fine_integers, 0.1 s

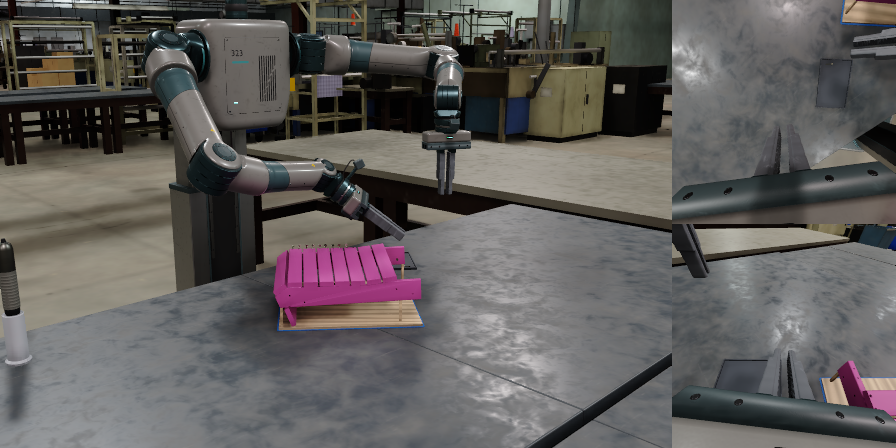R 539 154 101, 55 57 -61, 69 -72 -5, 13. L 505 379 181, 0 0 -100, -48 -88 0, 12. Base. Camera 1766 -1172 582, -72 65 -24, 67 74 -1
53864,15361,10109,-23512,-9156,-11367,1289,50493,37904,18057,30402,-7723,10,1206,0,0,0

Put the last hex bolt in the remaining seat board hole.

53546,17094,5573,-22620,-9234,-12821,1289,50505,37913,18038,30410,-7726,3,1206,1,-5,-2
